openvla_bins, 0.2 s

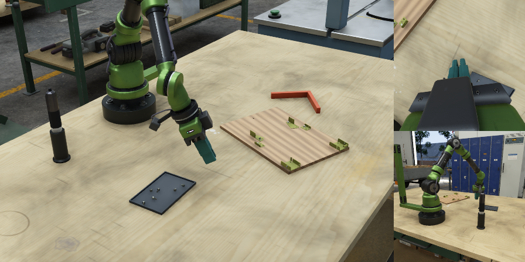R 31 63 1300, 43 79 43, 0 48 -88, 6. Camera 1503, -2 -88 -48

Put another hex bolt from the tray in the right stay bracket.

156 117 146 127 118 144 0
